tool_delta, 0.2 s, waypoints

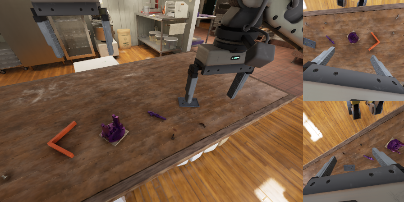R 153 194 251, 0 100 0, -99 0 -16, 110. L -163 100 309, -1 100 0, -99 -1 -16, 110. Base. Camera 477, 0 65 76, 100 0 0

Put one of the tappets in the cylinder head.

R488520500500500493500 L505526501500500493500 B503500552
